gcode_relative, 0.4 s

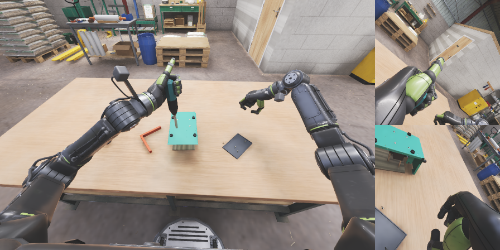R 612 -286 933, 0 0 -100, 60 80 0, 11, tips 17 29 106, 17 66 108, 7 43 74, -10 41 66, -21 39 59. L 492 12 1156, 26 -96 0, -96 -26 1, 0, tips 65 -96 79, 22 -37 71, 5 -35 73, -11 -34 73, -29 -48 79. Base. Head 2 47. Camera 104 3 1369, 68 2 -73, 3 -100 0

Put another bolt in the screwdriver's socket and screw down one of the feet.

T1 G91 G1 X-0.1 Y-1.1 Z-0.3
T2 G91 G1 X0.0 Y-1.4 Z0.0
M100 (base) 3.0 -50.1 0.7
